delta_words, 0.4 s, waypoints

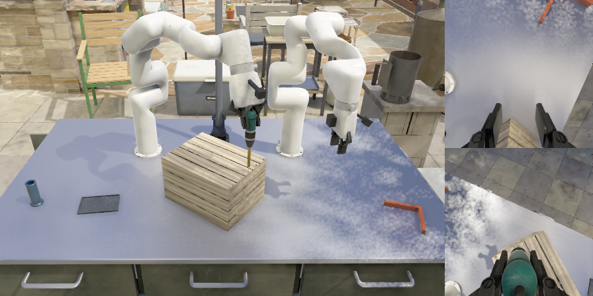R 91 585 1097, 18 91 -39, -90 -1 -44, 34. L 419 727 1183, 0 100 0, 18 0 -98, 50. Camera 976, 0 53 85, 100 0 0

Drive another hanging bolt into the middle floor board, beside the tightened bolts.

R down 6 close 34 L right 0
